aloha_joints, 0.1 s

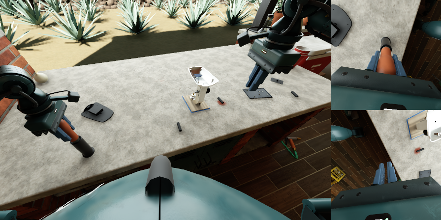R joints 97 59 -77 104 -81 108 -46, 432 -290 288, 0 0 -100, 100 5 0, 9. L joints 96 79 -99 124 -90 86 -34, 357 327 156, 0 -2 -100, -98 -19 0, 34. Torso joints 358. Base. Camera 109 -3 526, 68 -2 -73, -3 -100 0
[1.676, 1.370, -1.721, 2.157, -1.567, 1.505, -0.592, 0.31, 1.697, 1.029, -1.337, 1.816, -1.414, 1.883, -0.800, 0.08, 0.358, 0.000, 0.000, 0.000]

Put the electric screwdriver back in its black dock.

[1.678, 1.370, -1.716, 2.156, -1.565, 1.510, -0.593, 0.00, 1.697, 1.030, -1.337, 1.816, -1.414, 1.883, -0.800, 0.08, 0.358, 0.000, 0.000, 0.000]
